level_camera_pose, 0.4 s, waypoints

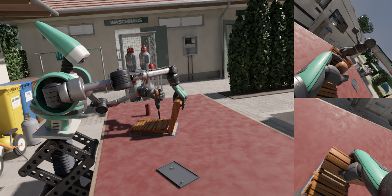R 152 336 1184, -36 91 19, 89 40 -22, 0, tips 16 33 125, 21 46 122, 3 45 123, -12 47 120, -28 84 110. L 37 271 1244, -1 3 -100, -100 1 1, 27, tips 15 -26 125, 21 -68 125, 4 -68 125, -12 -69 121, -27 -71 109. Base. Camera 481, -2 22 97, 100 9 0
R538584546464591519589540478000t500500500i500500500m500500500r500500500l500500500 L509568561499503400400501501027t500500500i500500500m500500500r500500500l500500500 B500500500

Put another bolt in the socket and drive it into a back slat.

R539584546467592519590537477000t505548473i499485492m502492496r501498499 L510568561499504400400500501027i500501500
